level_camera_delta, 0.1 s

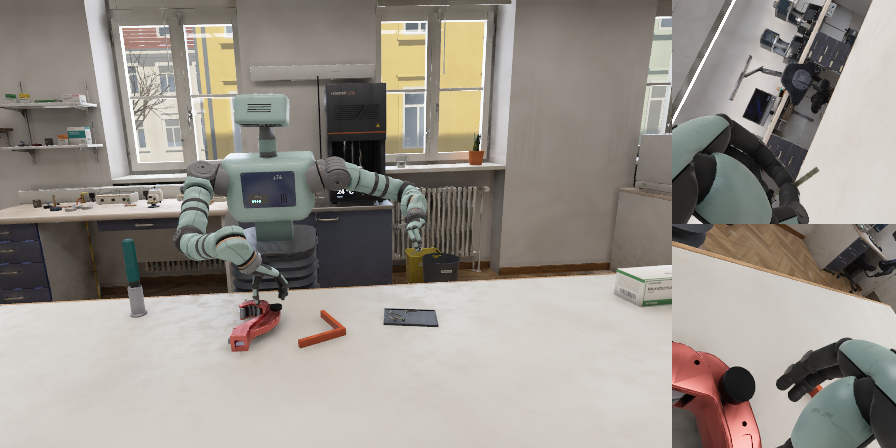R -196 432 1015, 0 100 -1, 84 0 55, 56, tips 13 5 104, 18 73 105, 3 74 105. L 229 337 1092, 15 82 -54, 32 48 82, 0, tips 15 -34 90, 16 -46 91, 6 -37 57. Base. Camera 515, -1 22 98, 100 3 0

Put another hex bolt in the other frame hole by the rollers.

R500500500500500500499t500501500i500500500 L500508504498504495500t501498499i500501499m500500500
